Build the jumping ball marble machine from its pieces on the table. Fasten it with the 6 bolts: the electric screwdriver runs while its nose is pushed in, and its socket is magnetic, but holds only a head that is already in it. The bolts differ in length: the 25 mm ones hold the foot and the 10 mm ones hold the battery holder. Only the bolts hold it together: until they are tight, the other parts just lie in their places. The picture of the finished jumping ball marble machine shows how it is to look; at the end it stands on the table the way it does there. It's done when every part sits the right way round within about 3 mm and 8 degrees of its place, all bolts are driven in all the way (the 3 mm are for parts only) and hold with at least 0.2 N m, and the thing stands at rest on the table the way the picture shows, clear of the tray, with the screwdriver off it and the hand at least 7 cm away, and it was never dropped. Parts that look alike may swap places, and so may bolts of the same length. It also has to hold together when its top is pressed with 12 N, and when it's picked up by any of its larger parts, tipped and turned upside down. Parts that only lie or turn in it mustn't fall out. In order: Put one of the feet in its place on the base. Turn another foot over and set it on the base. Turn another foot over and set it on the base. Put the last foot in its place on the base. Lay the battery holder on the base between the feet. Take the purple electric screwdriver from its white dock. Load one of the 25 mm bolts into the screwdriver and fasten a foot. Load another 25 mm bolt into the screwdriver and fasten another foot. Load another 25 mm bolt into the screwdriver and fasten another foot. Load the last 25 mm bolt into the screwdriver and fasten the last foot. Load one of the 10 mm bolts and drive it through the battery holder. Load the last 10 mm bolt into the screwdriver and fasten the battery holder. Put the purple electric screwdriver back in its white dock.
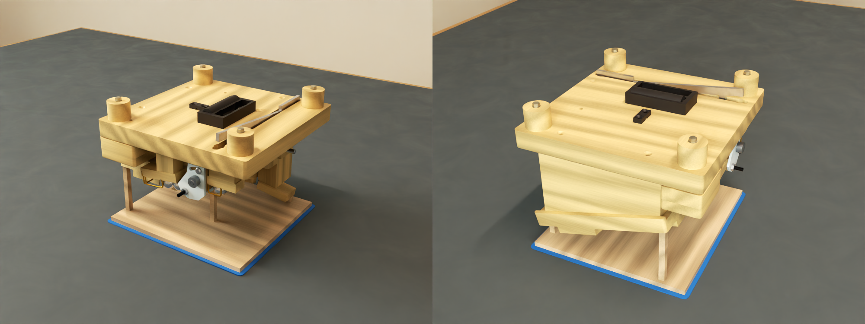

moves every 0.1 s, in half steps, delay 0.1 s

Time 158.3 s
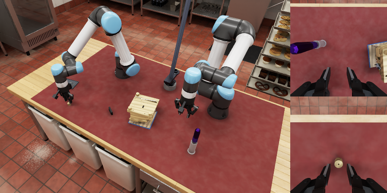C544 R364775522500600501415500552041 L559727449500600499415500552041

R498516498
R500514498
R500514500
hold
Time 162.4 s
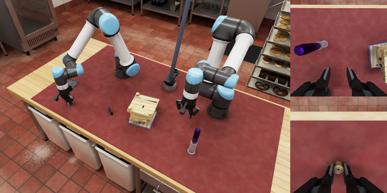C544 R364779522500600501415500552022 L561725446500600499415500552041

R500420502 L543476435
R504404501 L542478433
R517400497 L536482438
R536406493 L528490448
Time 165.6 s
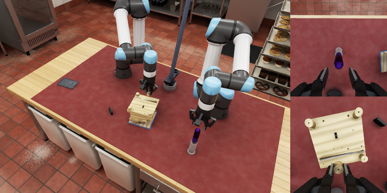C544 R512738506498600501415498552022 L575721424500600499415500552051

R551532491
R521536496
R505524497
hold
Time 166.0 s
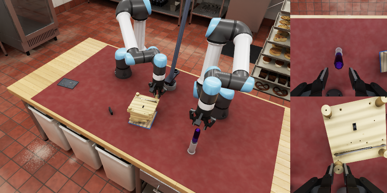C544 R524744504499600501415498552022 L575721424500600499415500552051

R498500500
hold
hold
hold
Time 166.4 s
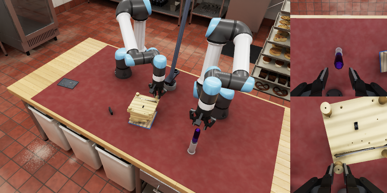C544 R524744504499600501415499552022 L575721424500600499415500552051

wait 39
R500502500
R500510500
R502516500
R502516500
R500514500
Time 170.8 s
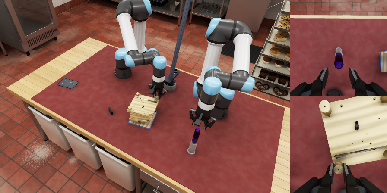C544 R524746504499600501415499552022 L575721424500600499415500552051

R500510502
R500506502
R500504500
R500504500
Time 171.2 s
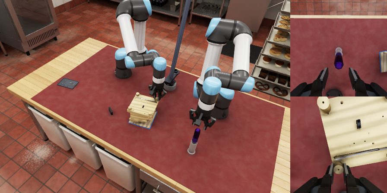C544 R524748504499600501415499552022 L575721424500600499415500552051

hold
R500502500500500500514
R500502500500500500510
R500500500
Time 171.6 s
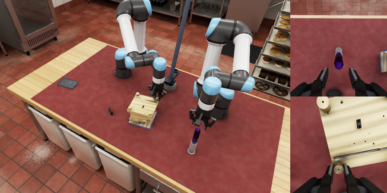C544 R524749504499600501415499552036 L575721424500600499415500552051

hold
hold
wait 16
R496482499500498500500
R490460500500496500500
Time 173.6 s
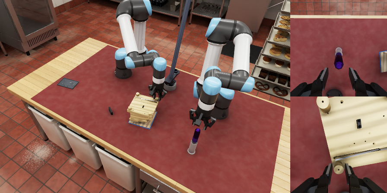C544 R524749504499600501415499552032 L575721424500600499415500552051

R463450501496484501500
R429458500493466505540
R409476499491450504540
R401492497487442504540
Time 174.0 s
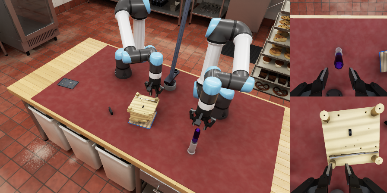C544 R513739504498600497407500536052 L575721424500600499415500552051

R401498495485436503500
R405498494483434503500
R411500495484436501500
R415502496484436499500
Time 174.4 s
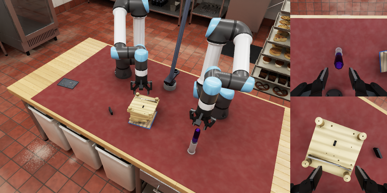C544 R495739503502599487400501495077 L575721424500600499415500552051

R419502497484436497500
R423500499485436495500
R423500499487436493500
R423500497487436491500
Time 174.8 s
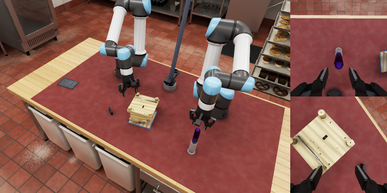C544 R475739503516596478417501444077 L575721424500600499415500552051

R423502497490436490500
R419504499490434490500
R419508499492434488500
R421512497494436487500
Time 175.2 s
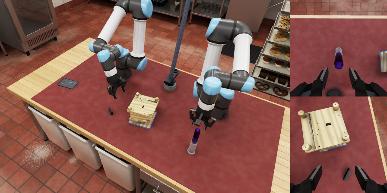C544 R461739502532593481448501415077 L575721424500600499415500552051

R427528500497436485500
R434548504499434485500
R453572503501434486500
R475590503503436486500
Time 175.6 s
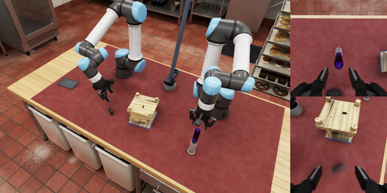C544 R445745502548588497494500400077 L575721424500600499415500552051

R491598504505444487500
R497594504504454489500
R497576504501470494500
R500556502500484498500 L500500500
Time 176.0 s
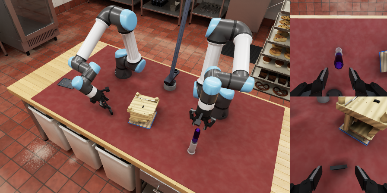C544 R441767503554582522537500407077 L575721424500600499415500552051

R500530500
hold
R498500500500500502500
hold
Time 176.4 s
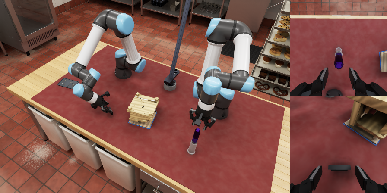C544 R441772503553581524541500409077 L575721424500600499415500552051

R500500500
hold
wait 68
R500506500
R498516498
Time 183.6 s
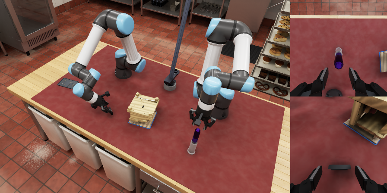C544 R441772503552582524542501409077 L575721424500600499415500552051

R498524498
R498524498500498500500
R500524498
R500524498
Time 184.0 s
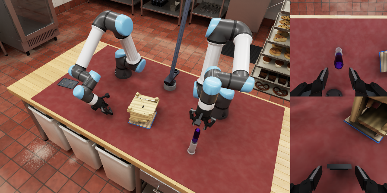C544 R440777503552581525542501409077 L575721424500600499415500552051

R498516500
R498508500
hold
hold
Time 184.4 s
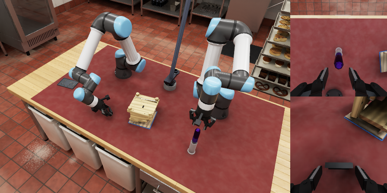C544 R440780503552581525542501409077 L575721424500600499415500552051

hold
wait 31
R500500500500500500469
hold
hold
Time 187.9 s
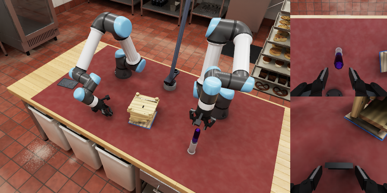C544 R440780503552582525542501409067 L575721424500600499415500552051

hold
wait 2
R500498500
R500480500
R500458500500500502500
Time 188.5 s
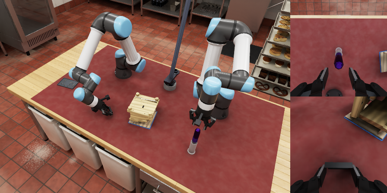C544 R440779503552581525542501409059 L575721424500600499415500552051

R500430498494494511500
R502410498490488520500
R502398498484482530500
R502398500481480535500
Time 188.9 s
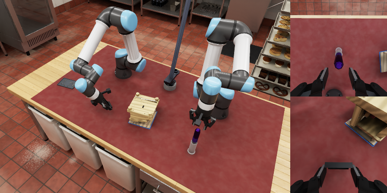C544 R441763503542588522547500412059 L575721424500600499415500552051

R511398498476478538500
R523402496474476540500
R546418493469474543500
R571440493465474542500
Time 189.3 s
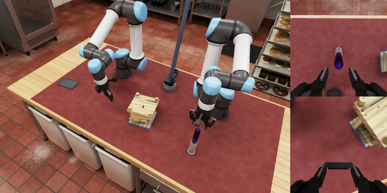C544 R446740502508600506564500423059 L575721424500600499415500552051

R591466491461472541500
R600486489460472539500
R602498489456472536500
R603500491455472534500
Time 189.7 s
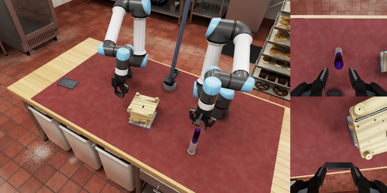C544 R463736500482597481577501436059 L575721424500600499415500552051

R605502494453472532500
R609506493454474528500
R607510492457476524500
R603514491459476521500
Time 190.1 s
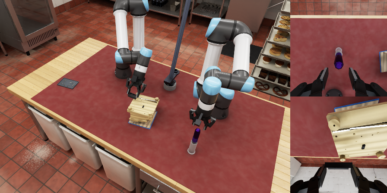C544 R489736498469576443589501454059 L575721424500600499415500552051

R593528493464480516500
R576544494471484511500
R545552497480490506500
R517548497491494502500
